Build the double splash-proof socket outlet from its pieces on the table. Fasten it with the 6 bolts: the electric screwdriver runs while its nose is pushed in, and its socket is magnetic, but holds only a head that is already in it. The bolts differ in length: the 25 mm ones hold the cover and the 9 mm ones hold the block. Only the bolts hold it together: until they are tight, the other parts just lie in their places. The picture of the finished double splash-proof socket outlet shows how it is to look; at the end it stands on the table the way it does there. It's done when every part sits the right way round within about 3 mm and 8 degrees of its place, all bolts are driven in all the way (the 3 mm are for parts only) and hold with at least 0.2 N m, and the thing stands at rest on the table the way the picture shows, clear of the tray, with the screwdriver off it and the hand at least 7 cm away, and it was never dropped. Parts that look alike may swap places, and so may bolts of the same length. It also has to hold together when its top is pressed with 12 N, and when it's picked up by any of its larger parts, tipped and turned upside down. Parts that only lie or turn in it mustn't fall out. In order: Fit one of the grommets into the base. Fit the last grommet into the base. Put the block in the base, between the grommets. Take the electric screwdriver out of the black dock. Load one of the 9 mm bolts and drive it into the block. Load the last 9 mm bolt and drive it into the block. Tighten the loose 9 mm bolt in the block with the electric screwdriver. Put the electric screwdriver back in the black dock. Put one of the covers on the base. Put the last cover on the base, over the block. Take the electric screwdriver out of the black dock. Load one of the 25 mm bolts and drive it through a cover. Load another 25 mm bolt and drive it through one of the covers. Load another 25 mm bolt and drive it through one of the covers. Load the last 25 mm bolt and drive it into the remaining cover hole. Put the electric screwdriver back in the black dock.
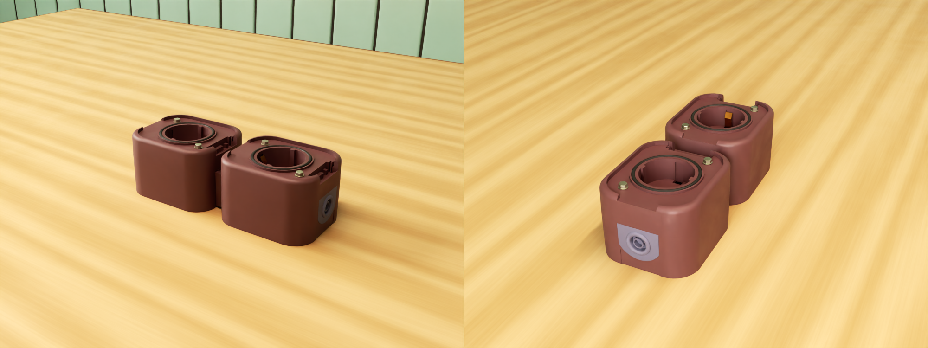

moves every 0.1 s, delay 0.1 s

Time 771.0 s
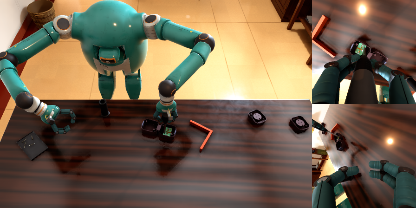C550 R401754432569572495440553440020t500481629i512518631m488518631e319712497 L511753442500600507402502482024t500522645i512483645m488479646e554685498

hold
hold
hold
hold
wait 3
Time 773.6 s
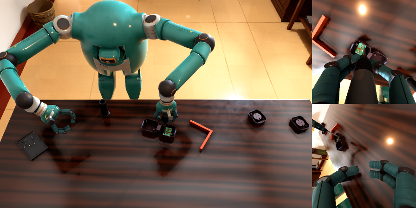C550 R401754432569572495440553440020t500481629i512518631m488518631e319712497 L511753442500600507402502482024t500522645i512483645m488479646e554685498

hold
hold
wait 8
L500500500
L500502500
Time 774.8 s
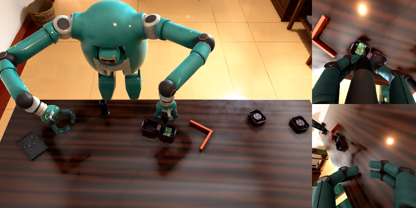C550 R401754432569572495440553440020t500481629i512518631m488518631e319712497 L511753442500600507402502482024t500522645i512483645m488479646e554685498

L500503500
L500503500
L500503500
L499503500
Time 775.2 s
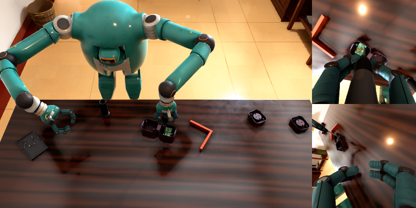C550 R401754432569572495440553440020t500481629i512518631m488518631e319712497 L511755442500600507402502482024t500522645i512483645m488479646e554686497

L499502500
L499502501i500512496m500515495
L499502501
hold
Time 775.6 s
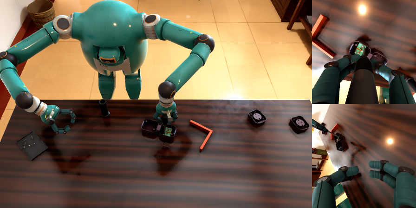C550 R401754432569572495440553440020t500481629i512518631m488518631e319712497 L511755442501600507402502482024t500522645i512483645m488479646e554686497

hold
hold
hold
hold
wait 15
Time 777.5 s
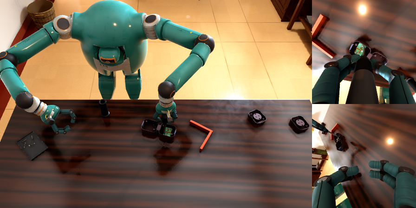C550 R401754432569572495440553440020t500481629i512518631m488518631e319712497 L511756442501600507402502482024t500522645i512483645m488479646e554686497

hold
hold
hold
hold
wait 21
